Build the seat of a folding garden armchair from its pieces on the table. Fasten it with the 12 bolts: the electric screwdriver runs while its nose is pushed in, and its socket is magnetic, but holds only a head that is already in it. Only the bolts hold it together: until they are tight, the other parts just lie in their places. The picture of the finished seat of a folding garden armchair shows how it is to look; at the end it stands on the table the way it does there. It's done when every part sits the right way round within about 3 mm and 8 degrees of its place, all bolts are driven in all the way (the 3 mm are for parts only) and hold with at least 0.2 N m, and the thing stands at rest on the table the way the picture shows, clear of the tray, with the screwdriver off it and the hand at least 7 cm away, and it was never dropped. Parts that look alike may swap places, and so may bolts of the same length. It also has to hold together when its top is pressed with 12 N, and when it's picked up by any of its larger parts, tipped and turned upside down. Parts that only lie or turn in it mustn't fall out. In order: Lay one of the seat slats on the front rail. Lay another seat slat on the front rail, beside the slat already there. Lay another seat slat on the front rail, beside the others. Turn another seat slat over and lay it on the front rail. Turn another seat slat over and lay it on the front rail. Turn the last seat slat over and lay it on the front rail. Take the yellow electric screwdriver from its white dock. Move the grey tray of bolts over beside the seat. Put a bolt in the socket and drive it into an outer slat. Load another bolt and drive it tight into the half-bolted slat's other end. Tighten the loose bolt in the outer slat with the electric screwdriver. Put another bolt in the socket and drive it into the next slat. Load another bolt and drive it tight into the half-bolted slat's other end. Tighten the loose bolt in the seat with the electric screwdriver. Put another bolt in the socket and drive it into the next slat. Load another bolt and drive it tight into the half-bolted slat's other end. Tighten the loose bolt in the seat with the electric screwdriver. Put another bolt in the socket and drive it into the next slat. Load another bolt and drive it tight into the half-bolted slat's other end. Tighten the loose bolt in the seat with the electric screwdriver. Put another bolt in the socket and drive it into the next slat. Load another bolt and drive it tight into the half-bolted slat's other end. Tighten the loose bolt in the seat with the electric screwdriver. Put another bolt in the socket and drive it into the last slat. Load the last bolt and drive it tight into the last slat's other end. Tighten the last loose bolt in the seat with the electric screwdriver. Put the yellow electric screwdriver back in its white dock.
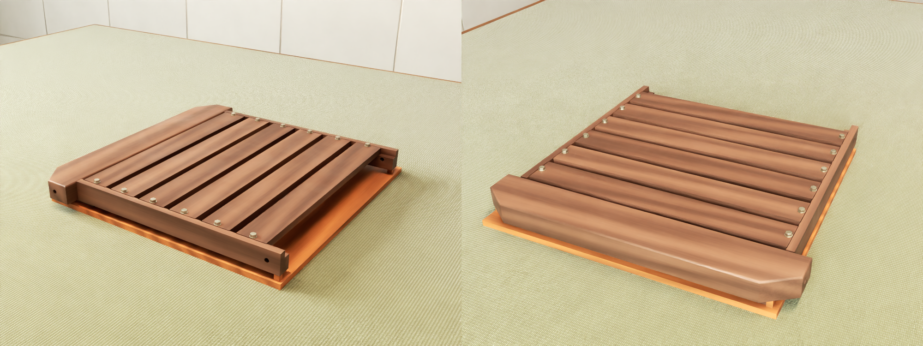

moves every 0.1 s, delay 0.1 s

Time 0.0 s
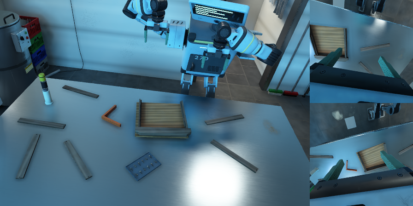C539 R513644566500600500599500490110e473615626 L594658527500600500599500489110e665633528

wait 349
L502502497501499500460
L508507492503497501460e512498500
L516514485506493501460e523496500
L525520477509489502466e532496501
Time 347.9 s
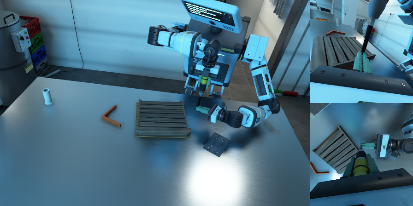C539 R577671499500600500593500464032e513622541 L576707499417515554554500584002e687707511

R498499502
R498500501
R498500499
R499500498
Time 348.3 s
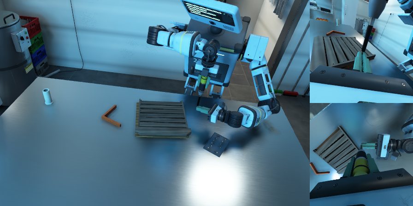C539 R576671499500600500593500464032e512623542 L576707499417515554554500584002e687707511

R499500498
R501500499
R502501500
R502504500
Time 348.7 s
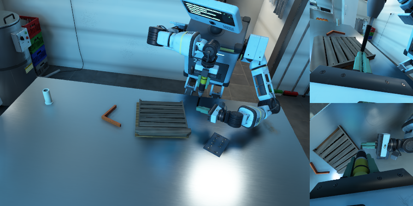C539 R577671499500600500593500464032e513623541 L576708499417515554554500584002e687707511

R501507500
hold
R500504500
L500496500
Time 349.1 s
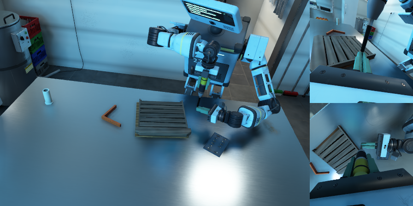C539 R577672499500600500593500464032e513623541 L576708499417516554554500584002e687707511

hold
R499500500
R499497500
hold
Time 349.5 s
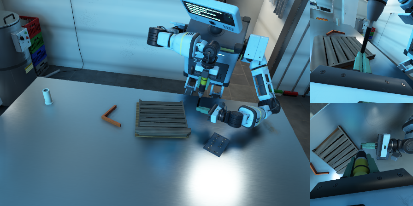C539 R577672499500600500593500464032e513623541 L576707499417515554554501584001e687707511

hold
hold
hold
R500500500
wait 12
L500500500500500500515
L500500500500500500510
hold
hold
hold
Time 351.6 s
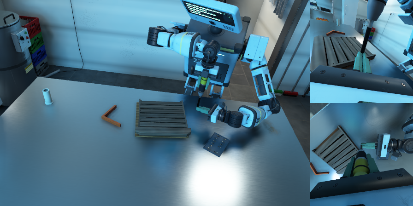C539 R577672499500600500593500464032e513623541 L576707499417515554554500584001e687707511

hold
hold
hold
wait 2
R500495500
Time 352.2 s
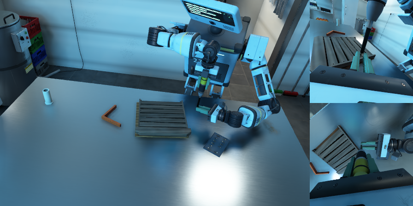C539 R577672499500600500593500464032e513623541 L576707499417515554554500584011e687707511

R500487500e502491503
R496485495
R486491485
R478503475 L503499498
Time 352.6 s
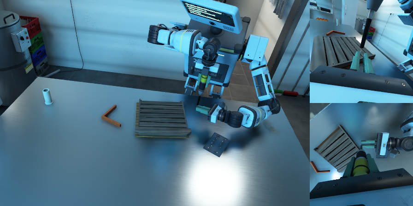C539 R573667495500600500593500464032e513621542 L576707499417515554554500584011e687707511

R473520469 L508499494
R475529470 L513500490496502501500
R479528476e498515496 L513501487487505504500
R485522483 L510503486477509506500e495491489
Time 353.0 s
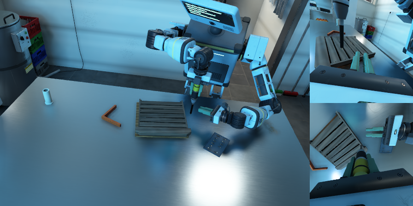C539 R563679483500600500593500464032e511628540 L581708495419519555558513580011e688706510

R491517489 L506506486469513508500
R495512494 L504507485464516509500
L503511485463518509500
L502510484462520510500
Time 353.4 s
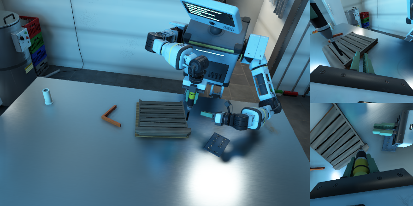C539 R561683481500600500593500464032e511631540 L583711488429539559569556546011e683702504

L502510485463522510500
L503509484464523509500
L504509483465525508500
L504509483466526507500
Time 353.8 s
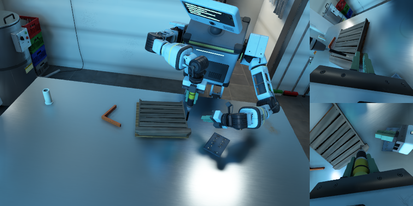C539 R561683481500600500593500464032e511631540 L584715481443560556565575485011e676696499

L504509482467527506500e489482487
R500499500 L504509482468529506500
L505508482470531505500
L505508482471532503500
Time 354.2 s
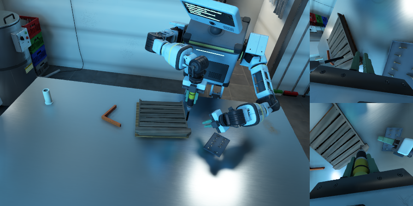C539 R561683481500600500593500464032e511631540 L586719475457577547544563436011e671690494

L504508481472533501500
L504508480473535499500
L505507480475536498500
L506507479476537496500
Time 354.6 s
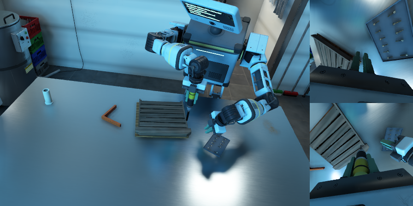C539 R561683481500600500593500464032e511631540 L588722466477593530501531405011e665683490

L507507479478537494500
L506507479480535493500e492484494
L505507481483532493500
L504509485486525494500
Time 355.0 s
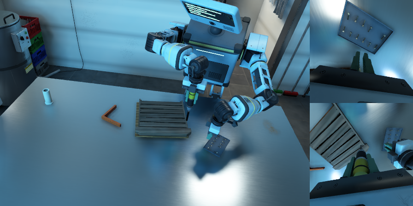C539 R561683481500600500593500464032e511631540 L590725457495600508453505412011e661677488

L502511492492515496500
L501510497496506498500
L501506499
L501502500500500500500
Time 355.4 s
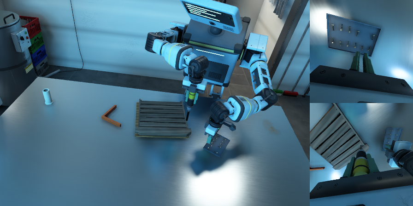C539 R561683481500600500593500464032e511631540 L591729455500600500441500419011e660677488

hold
L500500501500500500500
hold
L500500500
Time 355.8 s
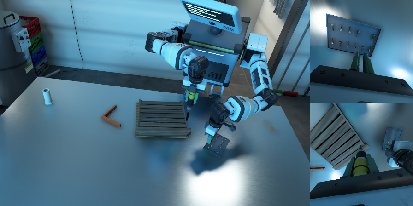C539 R561683481500600500593500464032e511631540 L591729455500600500441500419011e660677488

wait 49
R500502500 L501502500
R500507501 L502507499
R500511502 L502511498
R501513502 L502511498
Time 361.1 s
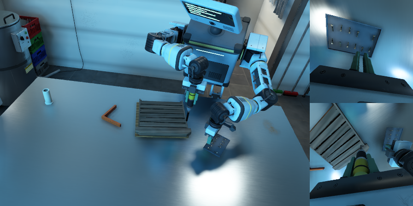C539 R561685481500600500593500464032e510633540 L592731455500600500441500419011e661679489

R501511501 L501509499
R500509501 L501508500
R500506500 L500506501500501500497
R500504500 L500503501500500500497
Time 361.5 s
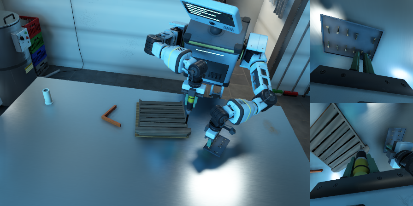C539 R561690482500600500593500464032e510635539 L592735454500600500441500419010e661680489

L500501500500500500497
R500501500
hold
hold
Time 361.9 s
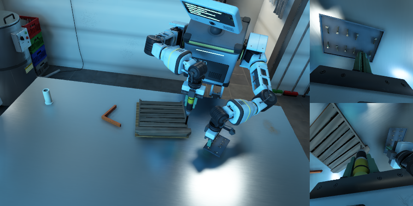C539 R561691482500600500593500464032e510635539 L592735454500600500441500419002e661680489

L500501500500500500497
hold
hold
L500501500500500500504
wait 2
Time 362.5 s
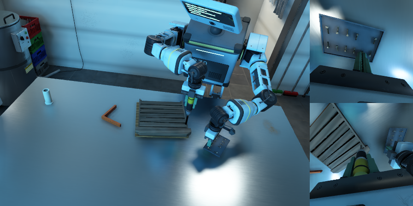C539 R561691482500600500593500464032e510635539 L592735454500600500441500419002e660680489

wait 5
R500501501
R500502501
R500503500
R500502500
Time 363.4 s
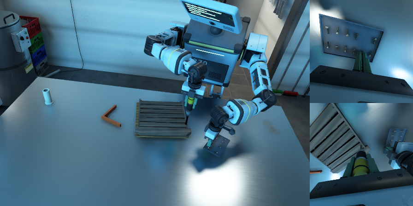C539 R561692482500600500593500464032e509636539 L592735454500600500441500419002e660680489

hold
hold
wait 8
R500501499
R500501498
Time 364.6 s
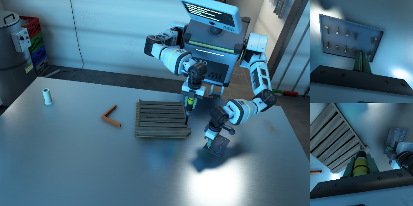C539 R561692482500600500593500464032e510636539 L592735454500600500441500419002e660680489

R500501496
R500501496
hold
R500500500
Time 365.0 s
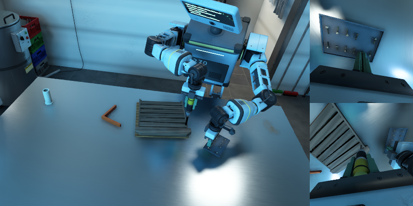C539 R561692481500600501593500464032e511636539 L592735454500600500441500419002e660680489

R500500501
hold
hold
R500500500
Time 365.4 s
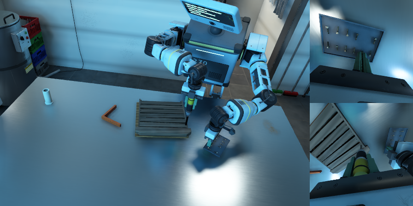C539 R561692481500600500593500464032e510636539 L592735454500600500441500419002e660680489

hold
hold
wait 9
L500500500
R500503499 L500493500
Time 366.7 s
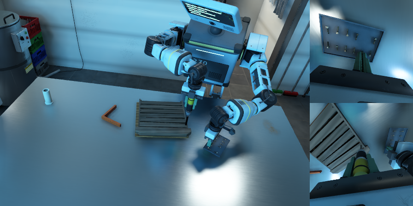C539 R561692482500600500593500464032e510636539 L592735454500600500441500419002e660680489

R500506499 L500483500500499500500
R500506500 L498473502502495502500
L497466506505490503500
L496458510509483504500
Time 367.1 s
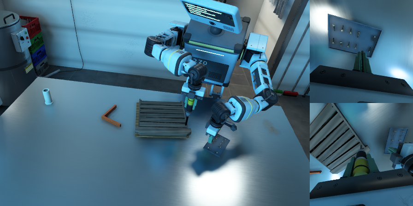C539 R561693482500600500593500464032e510637539 L591725456497600503447501415002e661677488

L494453513511478506500e502486496
L493451515513475506500
L494454515513476506500e505486496
L496472510509485504500
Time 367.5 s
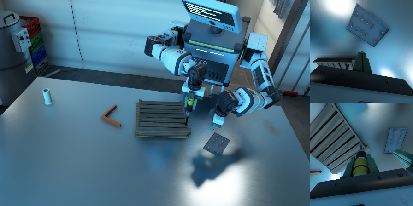C539 R561693482500600500593500464032e510637539 L589705462485597518478514403002e663671486

L499490503
L500500500501499500500
R500504500
hold
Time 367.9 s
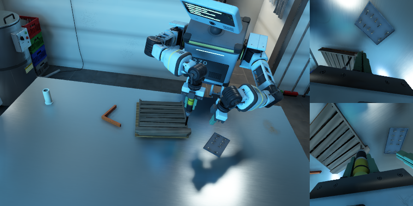C539 R561693482500600500593500464032e510637539 L589702463483597520483517403002e663670486

R500504500
hold
hold
hold
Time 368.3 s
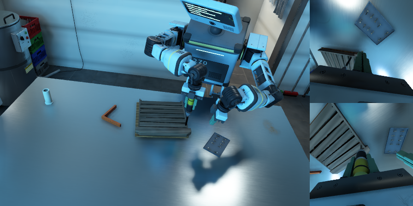C539 R561693482500600500593500464032e510637539 L589702463483597520483517403002e663670486

hold
hold
hold
R500502500
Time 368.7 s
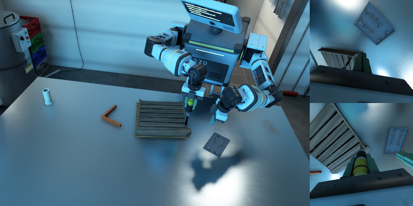C539 R561693482500600500593500464032e510637539 L589702463483597520483517403002e663670486

R500500500
hold
hold
R500501499
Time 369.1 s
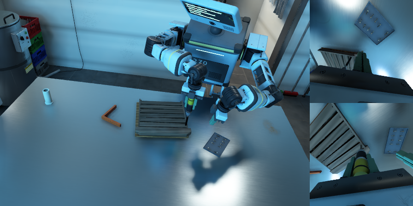C539 R561693482500600500593500464032e510637539 L589702463483597520483517403002e663670486

hold
R500501500
hold
hold
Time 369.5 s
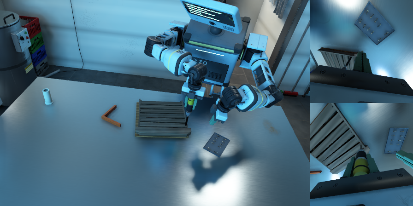C539 R561693482500600500593500464032e510637539 L589702463483597520483517403002e663670486

hold
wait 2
L499500500501499500500
R500501500500498500500 L498501504504494501500
R499497499500496500500 L496502508508487501500
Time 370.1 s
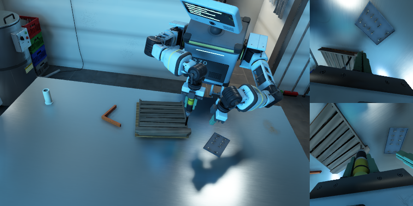C539 R561693482500600500594500465032e510637539 L588702464482596521486519403002e663671486

R499478499 L495503514515479502500
R500457500e504477503 L492504519520472503500
R503458502 L492504523524467502500
R505472504500501500500 L492504524527465500500e514521508
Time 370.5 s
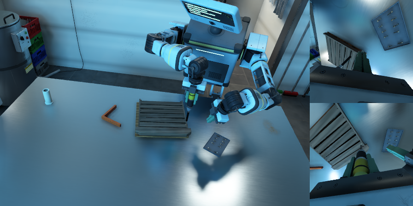C539 R561680482500600500595500467032e511630540 L585703471468587537522545413002e666677488

R507474507500502500500 L492505523530465499500
R510467511500502500500e504481504 L492503522532466497500
R518471520500502500500 L492503522533468495500
R524481526 L493503522534470494500
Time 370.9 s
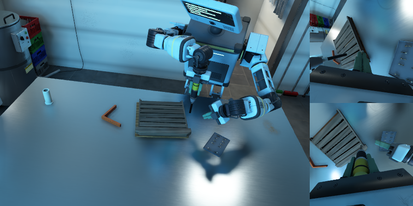C539 R566669487500600500594500465032e512623541 L582705481449568552558572462002e672687493

R523494524 L493504521535472493500
R518499518e503494501 L493502519536473492500
R513502514 L493503519537475491500
R509502510 L494503519538477490500
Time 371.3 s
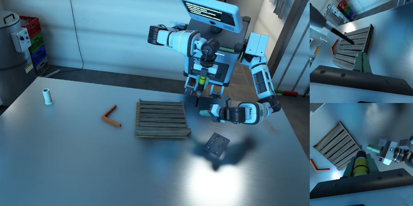C539 R574668495500600500593500464032e514621541 L579706489433546559570566527002e678696500

R505501506 L495503518539479489500e516518515
L495502517539480489500
L496502515537483490500
L496501513533486492500
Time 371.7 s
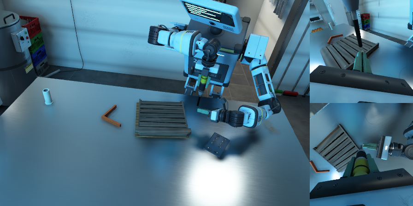C539 R576668497500600500593500464032e514622541 L577707496422524558562525574002e684704506

L497502510525490494500
L498501506516493496500
L499500503
hold
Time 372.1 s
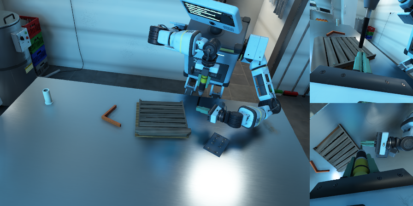C539 R576668497500600500593500464032e514622541 L576707499417515554554500584002e687706510

L500500500500500500500
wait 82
R500500501
R501501503
R501502504
